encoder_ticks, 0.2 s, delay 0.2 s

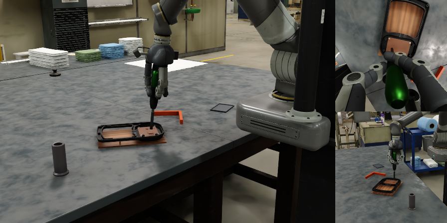R joints -78 38 -78 118 32 69 -20, 516 155 186, 9 9 -99, 92 -40 4, 22, tips 0 -18 176, 30 -7 172, 0 27 178, -30 -9 172. Torso joints 701. Base. Camera -533 1065 542, 70 -64 -30, -68 -73 -1
1157,2486,1162,3387,2418,2833,1817,22,0,-18,176,30,-7,172,0,27,178,-30,-9,172,701,0,0,2048

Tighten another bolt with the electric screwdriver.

1146,2498,1161,3384,2402,2842,1835,7,0,-1,169,30,-5,173,0,-1,167,-30,-8,172,701,0,0,2048
